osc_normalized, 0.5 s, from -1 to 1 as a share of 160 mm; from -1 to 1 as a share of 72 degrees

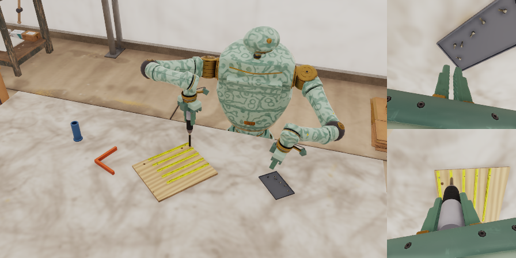R 462 -263 194, -1 1 -100, 56 83 0, 30. L 545 137 71, -7 -24 -97, 97 -25 -1, 9. Base. Camera 1831 58 1240, -77 -17 -61, -22 98 0

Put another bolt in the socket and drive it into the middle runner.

[0.000, 0.000, 0.000, 0.000, 0.000, 0.000, 0.62, 0.000, 0.050, -0.133, 0.022, -0.022, -0.074, 0.83, 0.000, 0.000, 0.000]
